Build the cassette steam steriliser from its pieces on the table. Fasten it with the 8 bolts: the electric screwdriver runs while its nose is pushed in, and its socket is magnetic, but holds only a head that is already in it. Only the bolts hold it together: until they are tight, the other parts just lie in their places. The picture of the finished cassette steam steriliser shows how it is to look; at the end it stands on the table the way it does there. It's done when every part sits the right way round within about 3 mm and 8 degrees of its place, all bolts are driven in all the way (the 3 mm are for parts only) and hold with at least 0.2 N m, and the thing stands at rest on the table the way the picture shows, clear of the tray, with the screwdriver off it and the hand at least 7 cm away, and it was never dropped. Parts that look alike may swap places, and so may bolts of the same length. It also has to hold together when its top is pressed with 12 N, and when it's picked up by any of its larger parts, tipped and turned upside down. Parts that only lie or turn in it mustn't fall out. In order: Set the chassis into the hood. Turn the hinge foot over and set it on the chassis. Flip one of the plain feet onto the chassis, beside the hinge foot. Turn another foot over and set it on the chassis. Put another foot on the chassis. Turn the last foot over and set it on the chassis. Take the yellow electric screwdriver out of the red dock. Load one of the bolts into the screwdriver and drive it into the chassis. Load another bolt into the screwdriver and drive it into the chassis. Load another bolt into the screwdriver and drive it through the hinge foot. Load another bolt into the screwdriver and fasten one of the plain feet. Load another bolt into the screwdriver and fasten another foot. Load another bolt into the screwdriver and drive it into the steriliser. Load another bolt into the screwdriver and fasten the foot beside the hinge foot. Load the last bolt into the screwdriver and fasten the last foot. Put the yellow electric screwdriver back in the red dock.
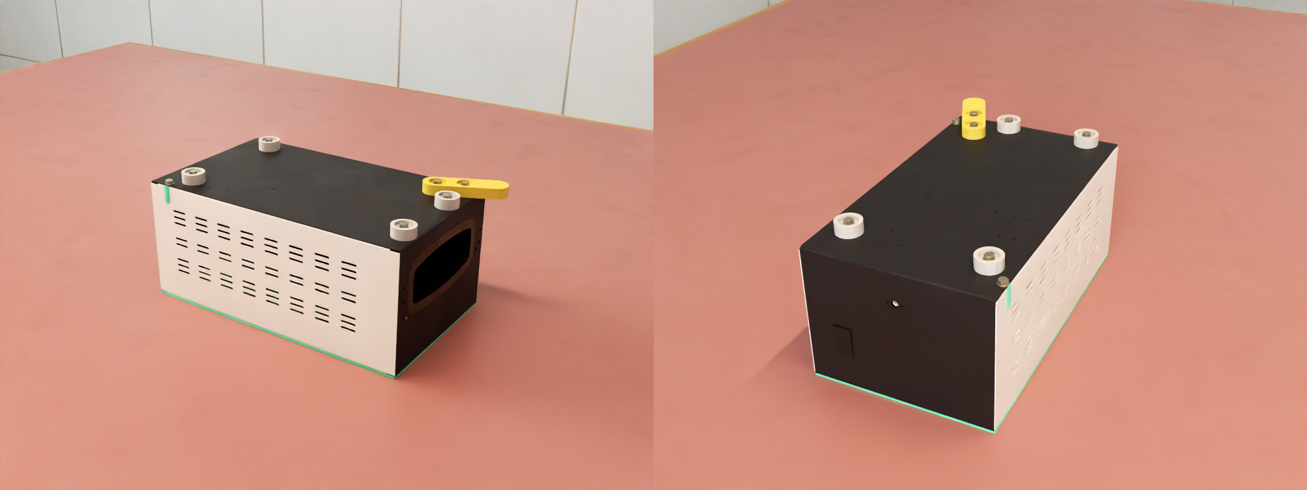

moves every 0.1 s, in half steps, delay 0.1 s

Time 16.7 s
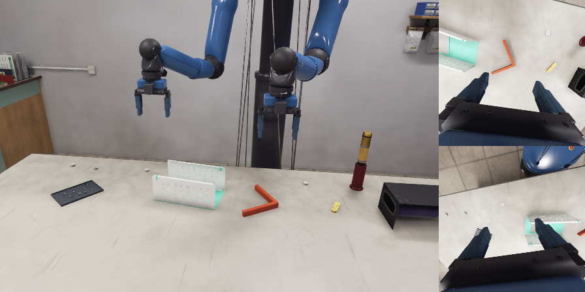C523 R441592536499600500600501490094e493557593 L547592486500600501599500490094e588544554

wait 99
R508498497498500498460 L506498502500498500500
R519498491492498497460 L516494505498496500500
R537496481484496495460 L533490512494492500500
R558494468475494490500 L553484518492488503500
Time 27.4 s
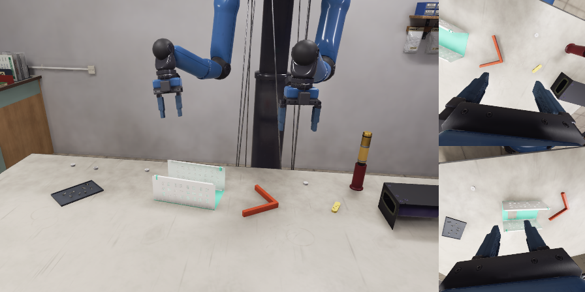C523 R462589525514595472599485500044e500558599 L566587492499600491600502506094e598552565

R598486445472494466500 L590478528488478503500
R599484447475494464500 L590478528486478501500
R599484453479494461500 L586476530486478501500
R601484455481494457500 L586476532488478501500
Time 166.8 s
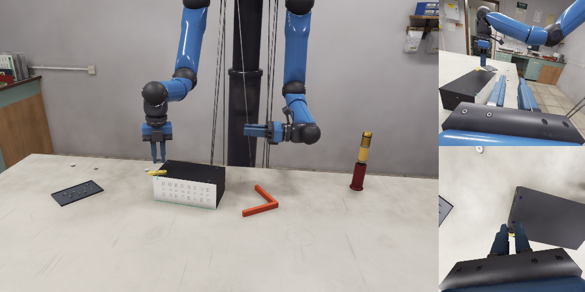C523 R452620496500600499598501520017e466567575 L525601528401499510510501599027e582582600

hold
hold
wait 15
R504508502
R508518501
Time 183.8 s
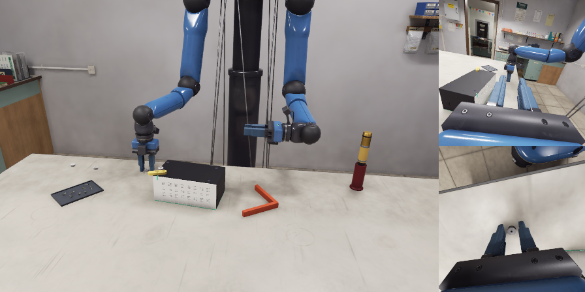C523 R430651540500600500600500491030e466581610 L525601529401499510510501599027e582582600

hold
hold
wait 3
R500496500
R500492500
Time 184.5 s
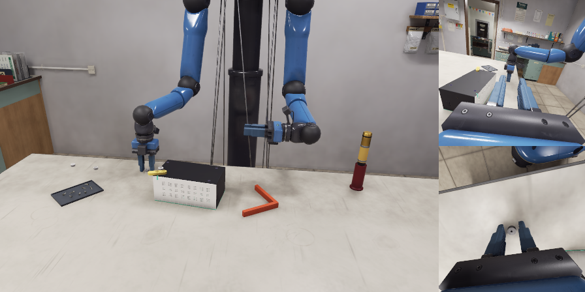C523 R430651540500600500600500491030e466581610 L525601528401499510510501599027e582582600

R500490500
hold
hold
hold
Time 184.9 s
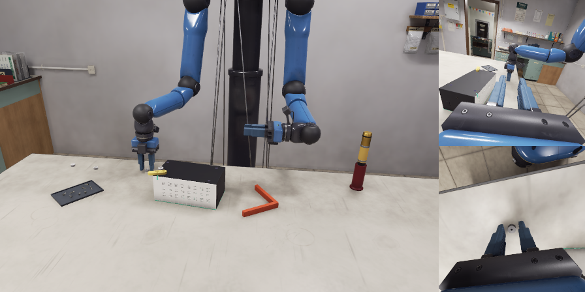C523 R430650540499600500600500490030e466581610 L525601528401499510510501599027e582582600

hold
hold
R500500500
R500502500
R500504500
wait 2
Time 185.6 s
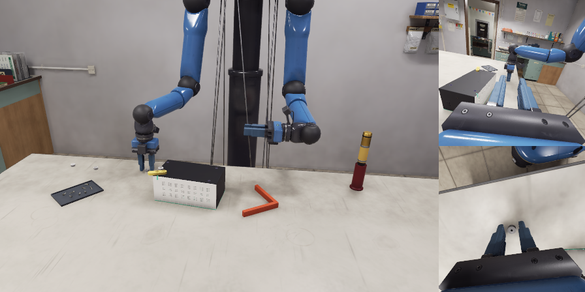C523 R430651540500600500600500490030e466581610 L525601528401499510510501599027e582582600

hold
hold
R500498500500500500495
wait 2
R500500500500500500495
hold
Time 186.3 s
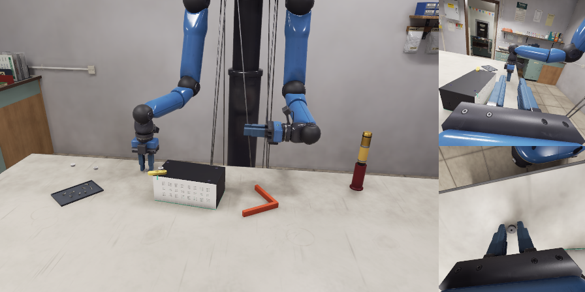C523 R430650540500600500600500490021e466581610 L525601528401499510510501599027e582582600

R500500500500500500495
hold
R500500500500500500495
hold
R500500500500500500495
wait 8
R500498500 L500500500498500500496
R500490500 L500500500490500501500
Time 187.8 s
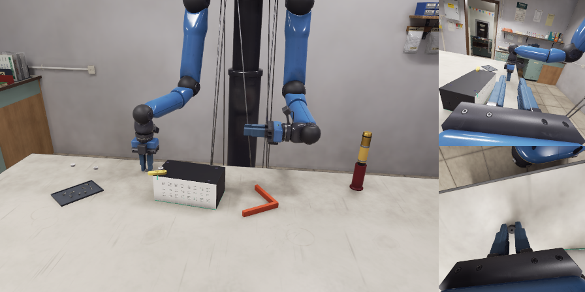C523 R430650540499600500600501490017e466581610 L525601528401499510510501599027e582582600

R502482502498500500500 L500500500480500501500
R514470499496506496500 L502502500464500504506
R530462496491516489500 L502502502446500506500
R554458492486528477500 L502502502432500507500
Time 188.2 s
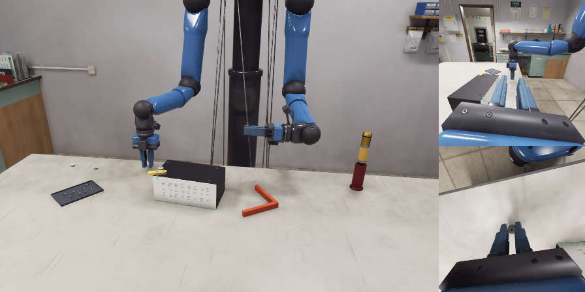C523 R432645539502600497599498487017e467582611 L525602528401499510510523597023e582582600

R575456489484538467500 L502502500426500507500
R589458486485544457500 L502502500424500507500
R599460483486546449500 L502504502422500507500
R603460483494546442500 L500504500422500507500
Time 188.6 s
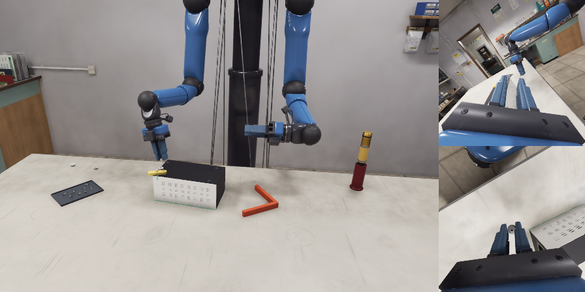C523 R449636537525595482586469460017e470583618 L525602528401499510507572569023e582582600

R605460485502544438500 L500502500424500507500
R605460485510538435500 L500502500428500507500
R603460485516534435500 L502504500436500506500
R601456487523530432500 L502502500452500505500
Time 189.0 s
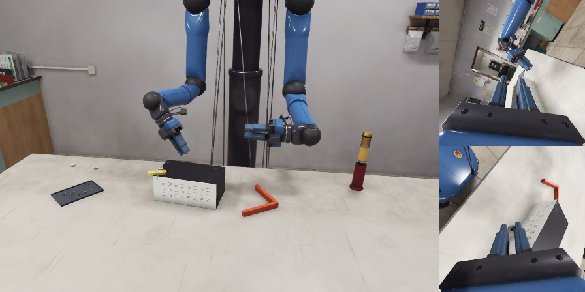C523 R472627533558576471547439436017e472583622 L525603529401499510501598520023e582582600

R600452491531524432500 L500500500470500502500
R598452491538516433500 L500500500486500501500
R598454491543512433500 L500500500496500500500
R594456492548506437500 L500500500
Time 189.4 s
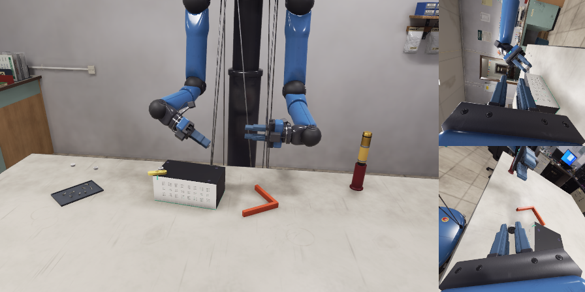C523 R495617531585546475504446416017e472583621 L526603529401499511499600500023e582582600

R590458492550500440500
R580462493550496446500
R566466495547496455500
R548474497536496467500
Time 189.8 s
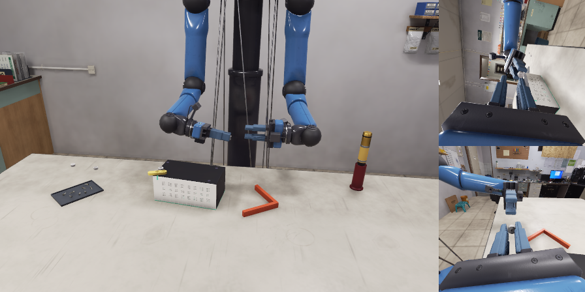C523 R514609530598513486489483402017e472582614 L526603529401499510499600500023e582582600

R530480498523496478500
R514490501513498487500
hold
R500500500500500500500
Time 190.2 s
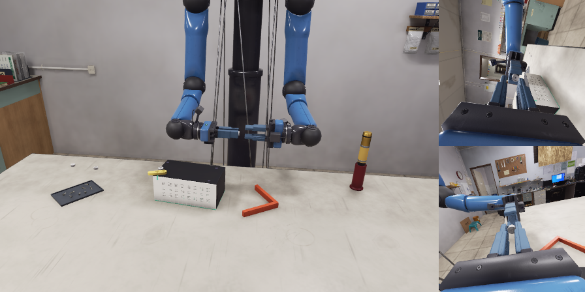C523 R519605530599500489489501401017e472582611 L526603529401499510499600500023e582582600

hold
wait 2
R500498500
hold
hold
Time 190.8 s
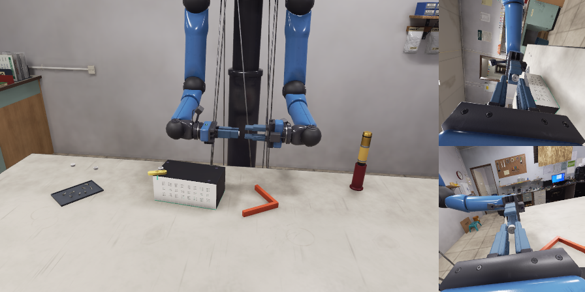C523 R519605529599501489489500401017e472582611 L526603529401499510499600500023e582582600

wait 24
L494504500
L484510501
L478510502
L478506502
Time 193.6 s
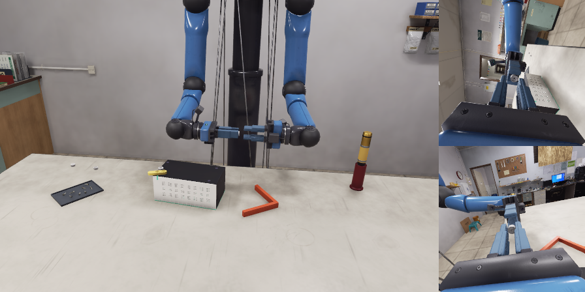C523 R519605529599501489489500401017e472582611 L524605529401499510499600500023e582582599

L484504501
hold
hold
hold
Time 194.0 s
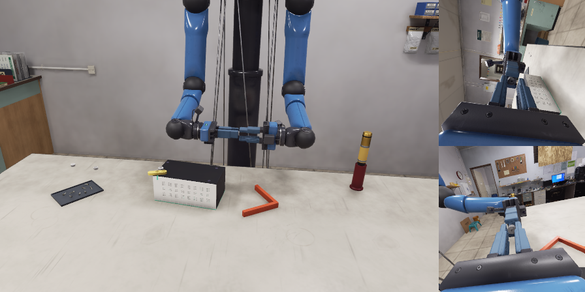C523 R519605529599501489489500401017e472582611 L521606529401499510499600500023e581582599

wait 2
L496500500
L494500500
L494498500
hold
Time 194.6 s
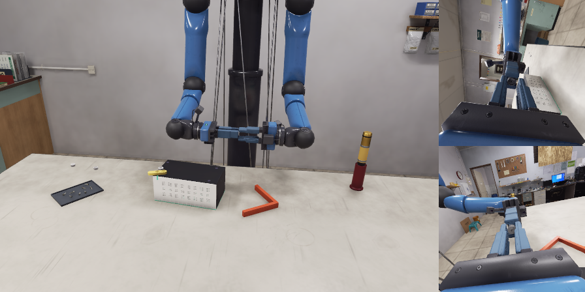C523 R519605529599501489489500401017e472582611 L520606529401499511499600500023e581582599

L498500502
L496500502
L494500502
L494500502
R500500500 L500500500
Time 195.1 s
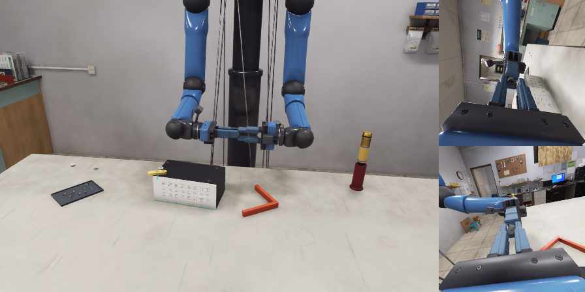C523 R519605530599501490490500401017e472582611 L519606529401499510499600500023e581582599

hold
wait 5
L502500502
hold
hold
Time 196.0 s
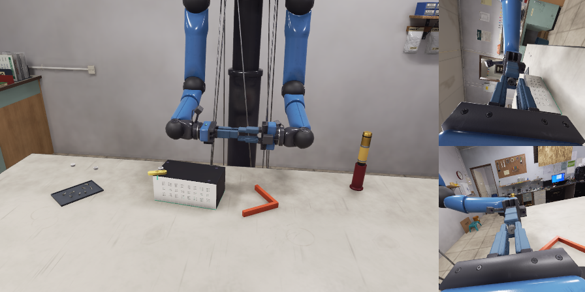C523 R519605529599501489489500401017e472582611 L520606529401499510499600500023e581582599

hold
hold
hold
L500498500500500500495
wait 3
L500500500500500500495
hold
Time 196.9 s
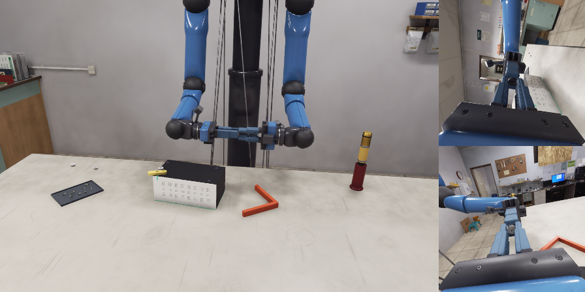C523 R519605529599501489489500401017e472582611 L520606529401499510499600500017e581582599

hold
L500500500500500500495
L500500500500500500495
hold
L500500500500500500504
hold
R500498502500500500515
R500498502500500500510
L500500500
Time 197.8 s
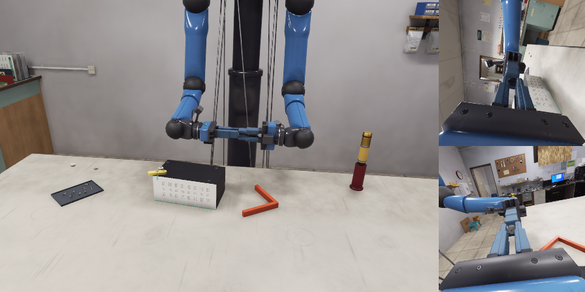C523 R519605529599501489489500401017e472582611 L520606529401499511499600500016e581582599

hold
R500500500
hold
hold
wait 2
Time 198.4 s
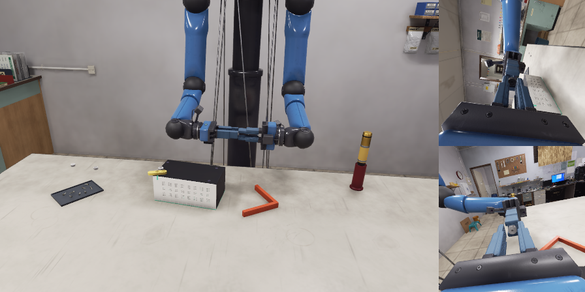C523 R519605530599501489489500401027e472582611 L520606529401499511499600500016e581582599

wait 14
R496500500 L504500500
R488500501 L510500499500500498500
R474498502 L512502493499498492500
R458498501500502500500 L507506485501496480500
R439496494498508500500 L494512476502496464500
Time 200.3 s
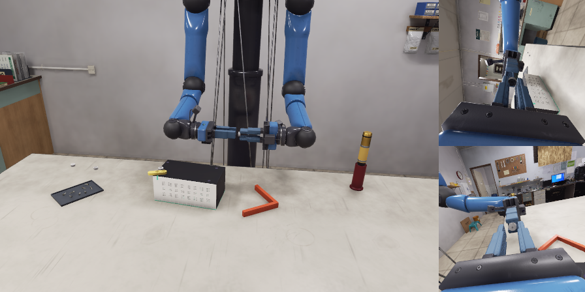C523 R516605530599501489489500401027e472582611 L521606528401502510502600500016e581582599

R425494483498514500500 L478522467502494448500
R416490472498518500500 L465526462504490436500
R409488464496522500500 L459528459503488428500
R405486466496526502500 L459526457503488424500
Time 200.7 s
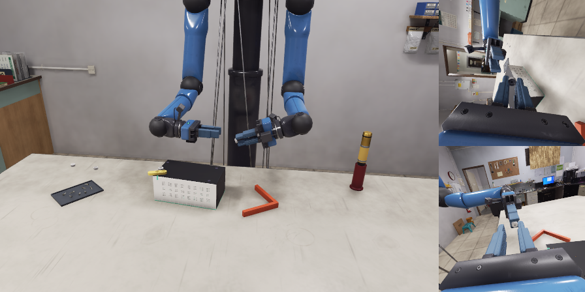C523 R500604526598501480480499402027e468581610 L517611522408539506539592503016e580581598

R406486474496528502500 L459524455503488424500
R407486488494530502500 L461522457503488424500
R406486502494532504500 L465522456503488424500
R405488513494534504500 L467518460503488428500
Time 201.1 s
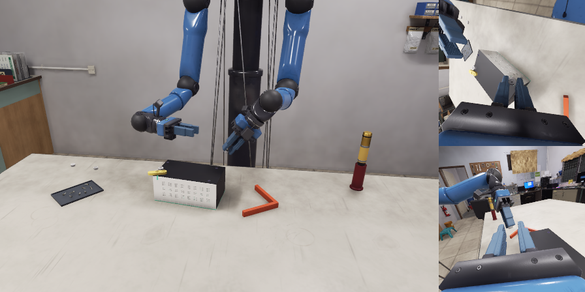C523 R478601521591501459459495409027e465581611 L508617512445583501583555511016e570577586

R405488519494534504500 L472510466503490434500
R405486523494534504500 L478504473502492448500
R405486525494532504500 L485502483500494464500
R410484532494532504500 L493502492499498480500
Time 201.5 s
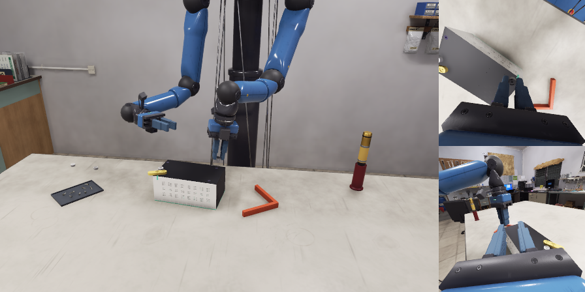C523 R457598525578502437438489423027e466582618 L501620504491600501598509519016e551565570

R417484546496534504500 L500500498499500492500
R426486557496536504500
R432486567496538504500
R439486570496538502500 L500500500
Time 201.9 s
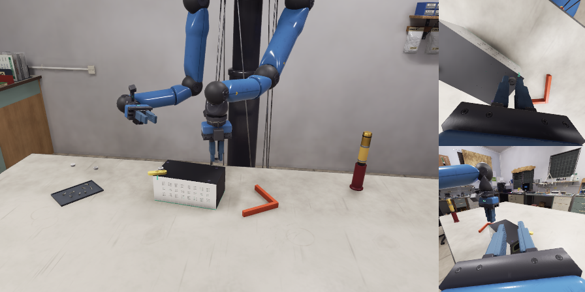C523 R437595535559503419420485442027e470583624 L500620503501600501598499520016e547561568

R446486566498536502500
R460490553498528502500
R473494538498520500500
R485498521500510500500
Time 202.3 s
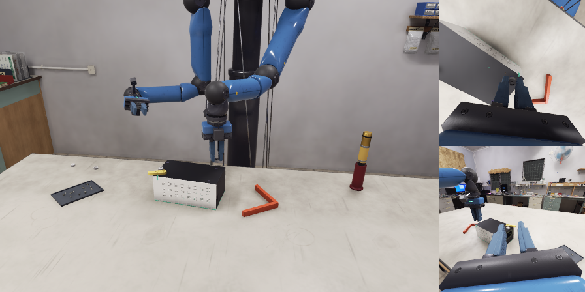C523 R425592549536502407408482465027e479583628 L500620503500600501598499520016e547561568

R494500506500504500500
hold
hold
hold
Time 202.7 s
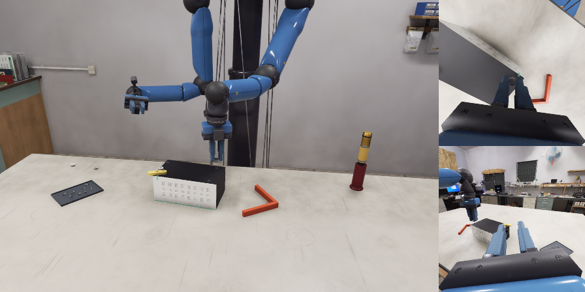C523 R423592552531502405407482470027e481583628 L500620503500600501598499520016e547561568

hold
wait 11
L502506498
L502516496
L502518496
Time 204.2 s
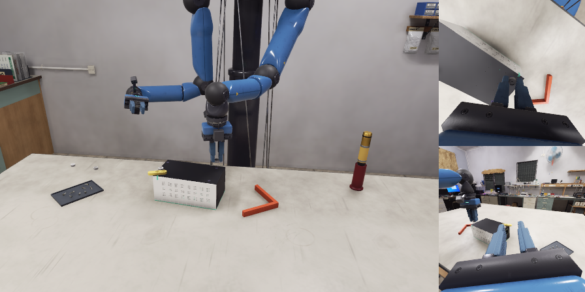C523 R423592552531502405407482469027e481583628 L500621503501600501598499520016e547561568

L502516498
L502512500
L500506500
L500502500
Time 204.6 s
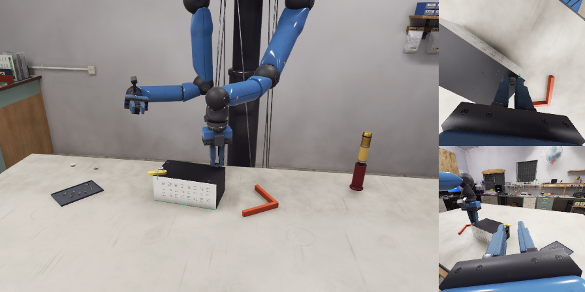C523 R423592552531502405407482469027e481583628 L501624502500600501598499520016e547561567

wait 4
L500500500
L498504502
L496506502
L498506502
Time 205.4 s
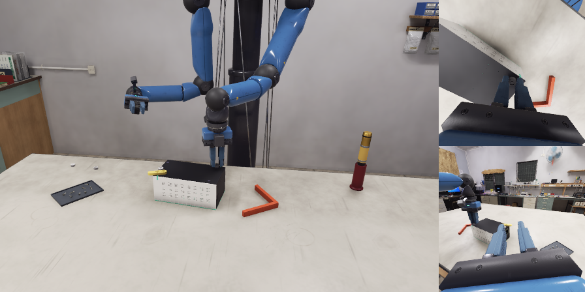C523 R423592552531502405407482469027e481583628 L501625502500600501598499520016e547560567

L500504500
L500504500
hold
L500504500
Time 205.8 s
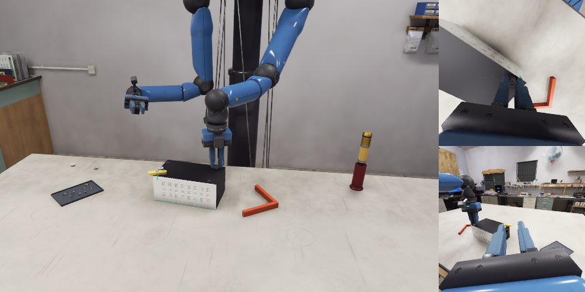C523 R423592552531502405407482469027e481583628 L500626502501600501598499520016e547560567

L500506500
L500508500
L500500500
hold
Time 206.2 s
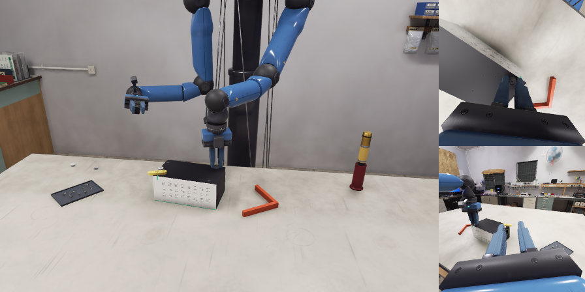C523 R423592552531502405407482469027e481583628 L500626502500600501598500520016e547560567

hold
hold
hold
hold
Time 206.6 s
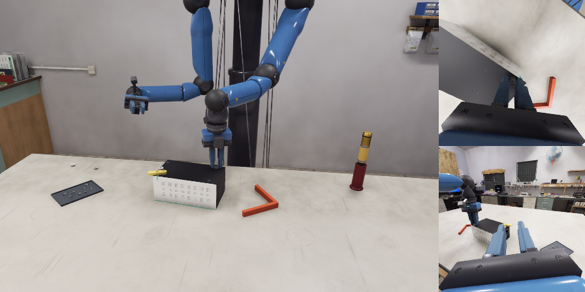C523 R423592552531502405407482469027e481583628 L500626502501600501598499520016e547560567

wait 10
L500498500
L500496500
L502496498
L502498496
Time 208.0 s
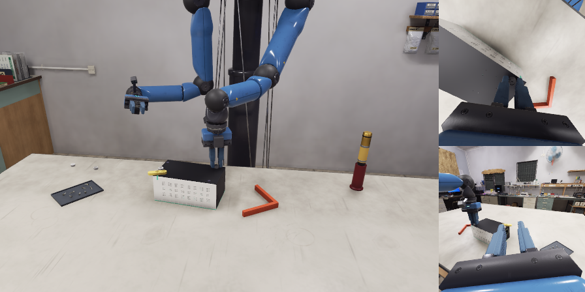C523 R423592552531502405407482469027e481583628 L500626502500600501598499520016e547560567

L502498496
hold
hold
L500500500
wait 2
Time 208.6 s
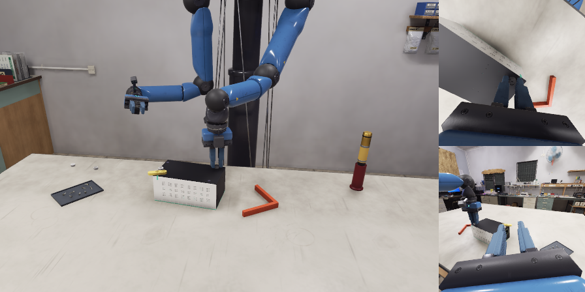C523 R423592552531502405407482469027e481583628 L500626502500600501598499520016e547560567

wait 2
L500502502
hold
L500504500
L500504500
L500504500
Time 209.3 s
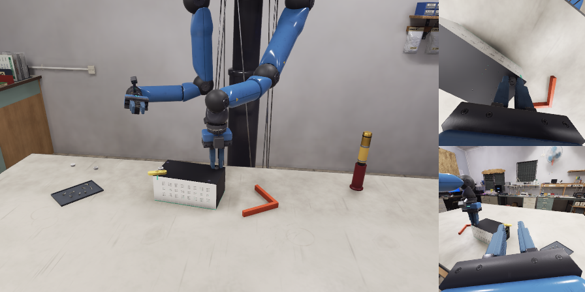C523 R423592552531502405407482469027e481583628 L500626502500600501598499520016e547560567

L500500500
hold
hold
hold
hold
